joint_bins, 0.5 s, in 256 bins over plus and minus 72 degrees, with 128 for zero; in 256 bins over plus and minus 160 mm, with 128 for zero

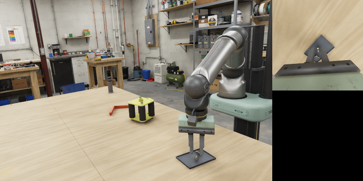R joints -37 56 -22 64 21 63 153, 637 291 45, -1 0 -100, 66 -75 0, 20. Torso joints 429. Base. Camera 1106 738 426, -48 -85 -24, -86 50 -7

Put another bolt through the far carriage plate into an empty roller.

128 132 128 127 128 126 128 47 128 128 128 128
